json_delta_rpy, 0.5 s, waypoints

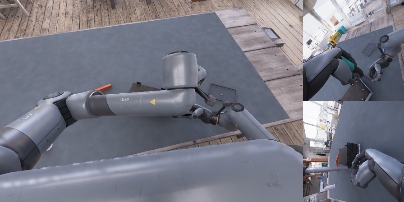R 347 -178 79, -7 99 10, 79 11 -60, 0, tips 17 39 106, 24 51 108, 6 45 63, -14 43 57. L 359 -181 262, 0 -2 -100, -70 71 -1, 25, tips 17 -26 124, 25 -67 125, 6 -68 124, -14 -61 121. Base. Camera 113 -8 691, 45 -6 -89, -12 -99 0

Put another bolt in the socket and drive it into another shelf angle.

{"right": {"position": {"x": 0.0, "y": -0.2, "z": -0.1}, "thumb": {"thumb_x": 0.2, "thumb_y": 2.2, "thumb_z": -0.6}, "index": {"index_x": 0.0, "index_y": -3.0, "index_z": -1.4}, "middle": {"middle_x": 0.0, "middle_y": 0.0, "middle_z": 2.0}, "ring": {"ring_x": 0.0, "ring_y": -0.5, "ring_z": 1.6}}, "left": {"position": {"x": 0.0, "y": -0.1, "z": 1.1}, "grip": 0.10, "thumb": {"thumb_x": 4.9, "thumb_y": -38.1, "thumb_z": -16.0}, "index": {"index_x": -1.9, "index_y": 24.4, "index_z": -9.0}, "middle": {"middle_x": -1.0, "middle_y": 14.8, "middle_z": -6.1}, "ring": {"ring_x": -0.1, "ring_y": 0.1, "ring_z": 0.0}}, "base": {"forward": 0.0, "left": -0.1, "turn_left": 0.0}}
